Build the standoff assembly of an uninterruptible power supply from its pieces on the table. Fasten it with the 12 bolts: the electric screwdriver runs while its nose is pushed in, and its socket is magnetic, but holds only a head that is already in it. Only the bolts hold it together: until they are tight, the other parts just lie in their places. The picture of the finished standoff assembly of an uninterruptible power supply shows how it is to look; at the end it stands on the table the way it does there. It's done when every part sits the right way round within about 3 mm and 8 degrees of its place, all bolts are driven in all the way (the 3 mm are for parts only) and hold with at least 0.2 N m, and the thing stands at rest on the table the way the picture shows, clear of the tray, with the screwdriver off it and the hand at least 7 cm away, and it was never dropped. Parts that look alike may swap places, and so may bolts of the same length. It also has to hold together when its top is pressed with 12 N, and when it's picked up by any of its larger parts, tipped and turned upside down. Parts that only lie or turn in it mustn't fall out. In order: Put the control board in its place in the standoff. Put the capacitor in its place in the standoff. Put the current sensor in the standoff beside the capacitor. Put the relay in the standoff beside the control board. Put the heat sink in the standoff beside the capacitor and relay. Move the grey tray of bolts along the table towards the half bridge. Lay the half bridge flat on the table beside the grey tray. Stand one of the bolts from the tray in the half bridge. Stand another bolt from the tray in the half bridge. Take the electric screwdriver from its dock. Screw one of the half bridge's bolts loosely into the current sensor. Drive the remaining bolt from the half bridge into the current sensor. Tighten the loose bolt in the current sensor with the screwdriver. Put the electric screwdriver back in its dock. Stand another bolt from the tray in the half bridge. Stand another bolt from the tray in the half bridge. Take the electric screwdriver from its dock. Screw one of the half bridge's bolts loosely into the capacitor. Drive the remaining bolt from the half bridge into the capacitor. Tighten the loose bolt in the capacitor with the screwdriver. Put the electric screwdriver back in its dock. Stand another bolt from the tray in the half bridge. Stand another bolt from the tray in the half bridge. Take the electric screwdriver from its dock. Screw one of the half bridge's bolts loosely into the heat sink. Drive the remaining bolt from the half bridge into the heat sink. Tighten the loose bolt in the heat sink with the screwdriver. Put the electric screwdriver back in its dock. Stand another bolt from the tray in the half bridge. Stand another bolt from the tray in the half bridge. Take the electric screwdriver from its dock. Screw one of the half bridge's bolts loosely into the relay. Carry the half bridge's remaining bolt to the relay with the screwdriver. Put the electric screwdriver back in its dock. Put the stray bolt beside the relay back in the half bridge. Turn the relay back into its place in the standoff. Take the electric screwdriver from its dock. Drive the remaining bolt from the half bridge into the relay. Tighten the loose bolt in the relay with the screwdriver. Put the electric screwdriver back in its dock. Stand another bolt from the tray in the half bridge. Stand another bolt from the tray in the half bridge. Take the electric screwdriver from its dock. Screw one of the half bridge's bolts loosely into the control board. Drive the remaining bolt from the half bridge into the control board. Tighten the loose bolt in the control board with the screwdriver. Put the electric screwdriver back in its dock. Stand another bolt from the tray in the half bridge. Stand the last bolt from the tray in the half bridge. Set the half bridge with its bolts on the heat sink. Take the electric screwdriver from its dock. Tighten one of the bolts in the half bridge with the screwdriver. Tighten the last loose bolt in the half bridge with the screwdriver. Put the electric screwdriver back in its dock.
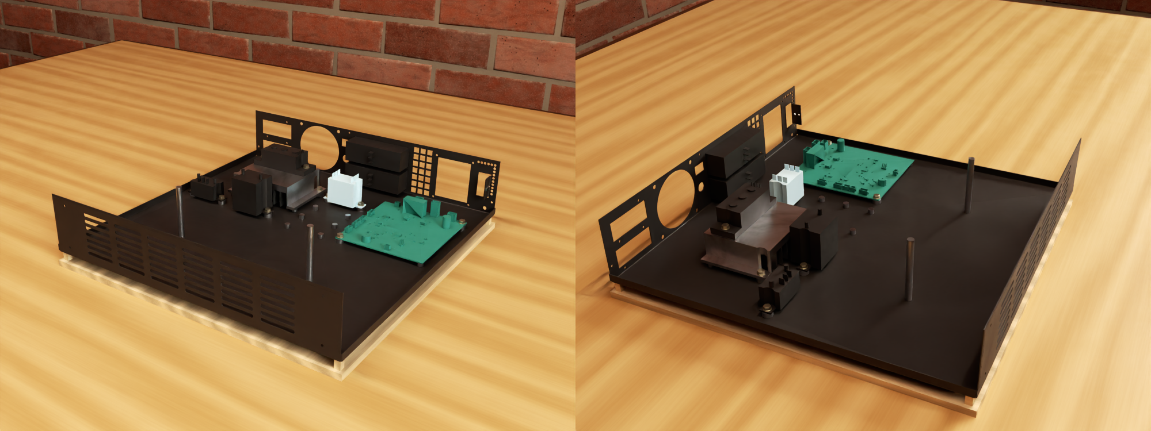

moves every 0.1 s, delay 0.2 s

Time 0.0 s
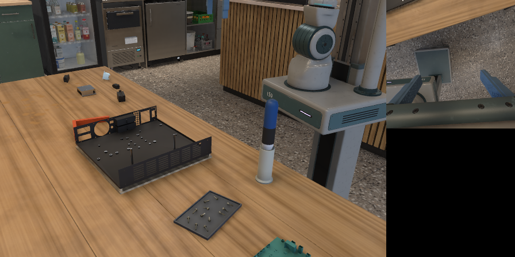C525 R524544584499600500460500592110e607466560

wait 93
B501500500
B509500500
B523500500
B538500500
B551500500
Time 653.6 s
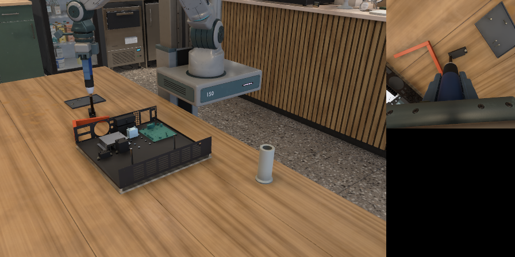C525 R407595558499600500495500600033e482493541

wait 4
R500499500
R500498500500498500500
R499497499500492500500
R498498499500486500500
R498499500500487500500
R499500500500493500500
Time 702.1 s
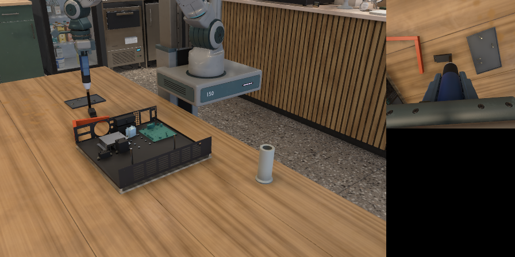C525 R401595570499600500461500592033e473489552

R501499501500494500500
R500500500
R498501499
R498501499
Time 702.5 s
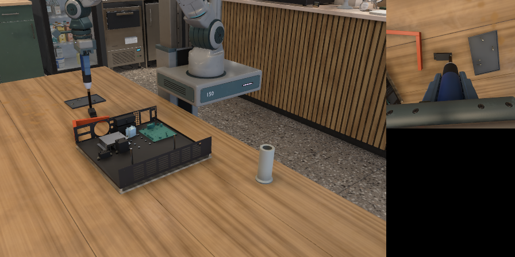C525 R401595571499600500453500588033e474489553

hold
hold
R500500500
hold
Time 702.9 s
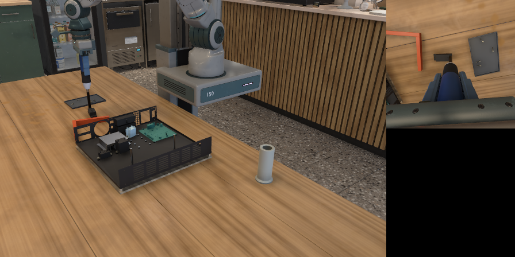C525 R400595570499600500453500588033e473489553

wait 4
R500499500500499500500
R501497500500497500500
R502497501500491500500
R502498501500485500500
R501500501500487500500
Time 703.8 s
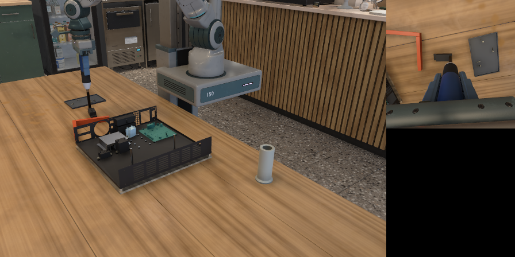C525 R400595570499600500451500587033e473489553

R500501500
R499501499
hold
R499500499
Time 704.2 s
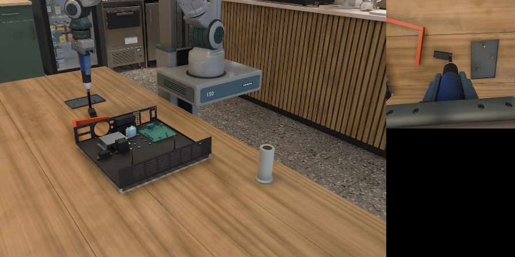C525 R401595571499600500438500579033e473488555

hold
R500500500
hold
R500500500
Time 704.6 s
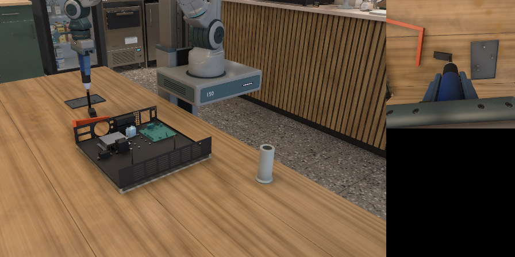C525 R400595570499600500439499579033e473488555

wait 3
R500499500
R501498501500498500500
R502497501500492500500
R502498501500485500500
R501499501500487500500
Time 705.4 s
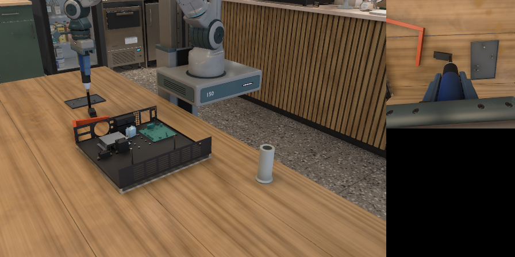C525 R400595570499600500438499578033e473488555

hold
R500500500500498500500
R499500499
R498500499
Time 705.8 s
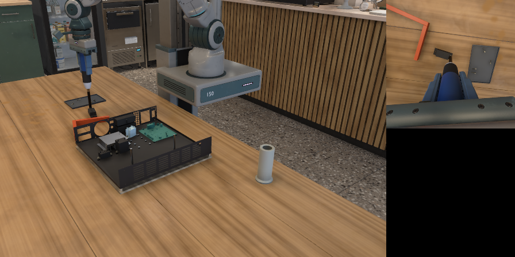C525 R401595571499600500427499568033e473487557

R499500500
hold
hold
hold
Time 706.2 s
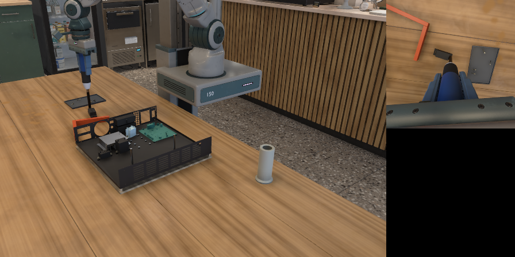C525 R400595570499600500426499567033e473487557

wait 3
R500499500
R501498500500498500500
R501497501500492500500
R502498502500486500500
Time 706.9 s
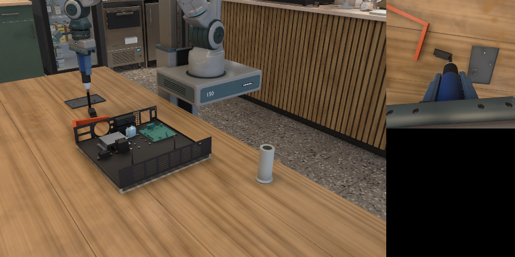C525 R400595570499600500426499567033e473487557

R501500502500487500500
R501501500
R500501499500498500500
R499501499
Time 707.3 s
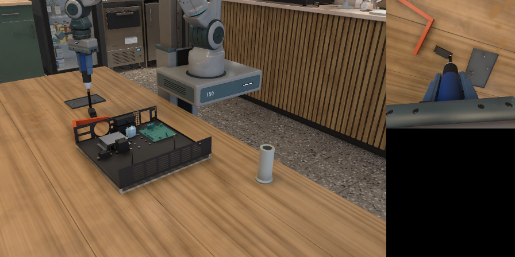C525 R401595571499600500417499556033e473486559

R498501500
hold
hold
hold
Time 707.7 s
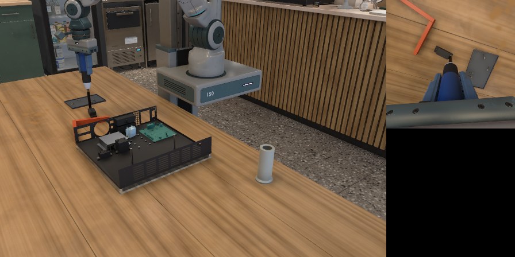C525 R400595571500600499416500554033e473486559

hold
hold
hold
R500500500
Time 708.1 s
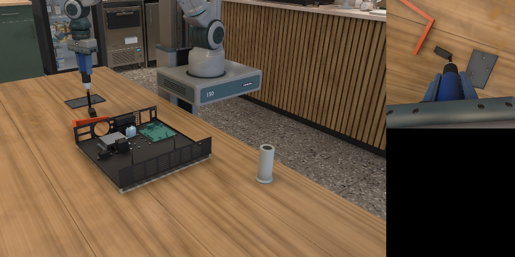C525 R400595571499600499416500554033e472486559

R500499500
R501498500500499500500
R501497500500493500500
R501498500500486500500
R501499500500486500500
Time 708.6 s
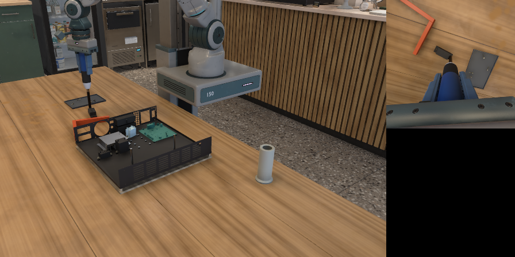C525 R400595571499600500415500553033e473486559

R501500500500492500500
R500501500
R498501499
hold
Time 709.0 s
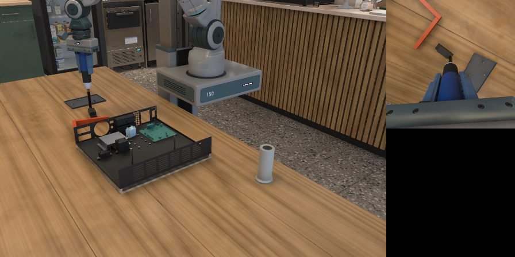C525 R401595571499600500408499540033e473485561

hold
hold
hold
hold
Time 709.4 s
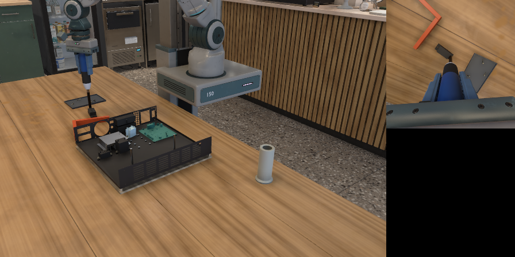C525 R400595570500600500408500540033e472486560

hold
hold
R500499500
hold
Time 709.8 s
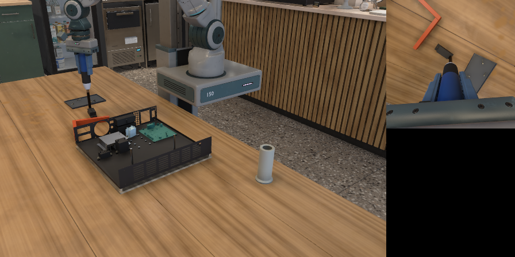C525 R400595570499600500408500540033e472486560

R500497500
R500495500
R501489500
R502483499
R508475492500495500500e518490502
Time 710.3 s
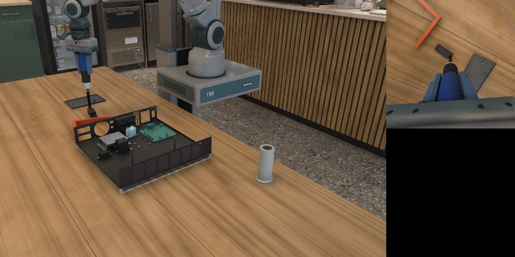C525 R400594570499600500408500540033e472486560

R516470483500490500500
R525467473500485500500
R529467468500483500500
R533474465500481500500
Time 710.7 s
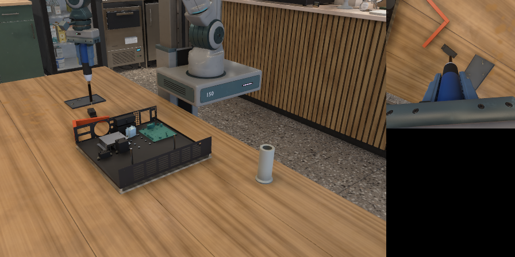C525 R404584566499600500405499532033e479482562

R535482464500479500500
R537491462499478500500
R538496460499477499500
R539499458500477499500
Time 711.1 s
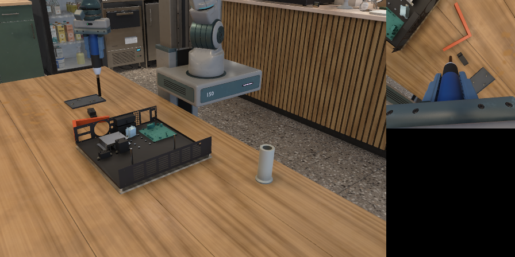C525 R418575551499600500400499504033e493475568

R540499457500477500500
R541500457500477500500
R542500458500476500500
R541499458500476500500
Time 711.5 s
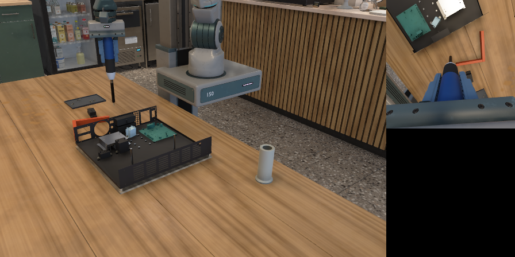C525 R434575534499600499404499472033e501472571

R539499459500478500500
R532502465500481499500
R524507472500485499500
R513514483499491500500
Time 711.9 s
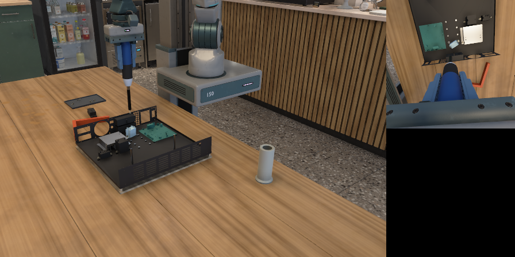C525 R450575517499600500418499442033e505471570

R506518492499496500500
R501517499
R500511500
R500506501
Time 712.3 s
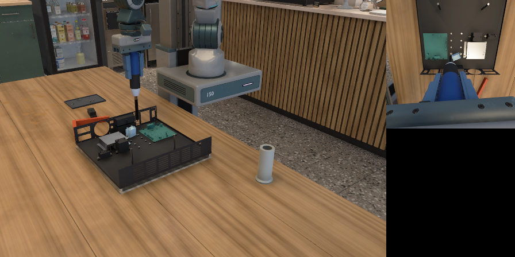C525 R456581510500600499426499433033e506473565

hold
R500499500
hold
hold
